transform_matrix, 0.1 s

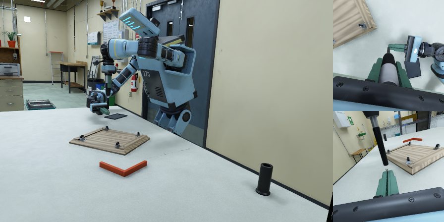R 450 90 80, -17 97 -16, 99 17 1, 2. L 449 100 251, -1 1 -100, 0 -100 -1, 31. Base. Camera 966 1506 419, -55 -81 -20, -83 55 6
right matrix: -0.034 0.985 -0.168 0.450 0.157 0.171 0.973 0.090 0.987 0.007 -0.160 0.080; gripper: 0.002
left matrix: 1.000 -0.004 -0.007 0.449 -0.004 -1.000 0.005 0.100 -0.007 -0.005 -1.000 0.251; gripper: 0.031
base: 0.000 0.000 0.000

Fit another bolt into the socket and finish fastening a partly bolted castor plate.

right matrix: -0.035 0.985 -0.168 0.450 0.157 0.171 0.973 0.090 0.987 0.008 -0.160 0.080; gripper: 0.000
left matrix: 1.000 -0.004 -0.007 0.449 -0.004 -1.000 0.005 0.101 -0.007 -0.005 -1.000 0.245; gripper: 0.000
